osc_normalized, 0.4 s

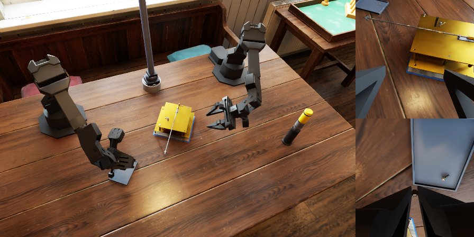R 437 -277 79, -17 45 -88, -62 -74 -25, 6. L 415 100 151, -33 -67 -67, -90 44 0, 60. Camera 937 -359 1001, -54 31 -78, 42 91 7

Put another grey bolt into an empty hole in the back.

[0.022, 0.260, 0.119, 0.171, -0.357, 0.484, 1.00, 0.000, 0.000, 0.000, 0.000, 0.000, 0.000, -0.81]
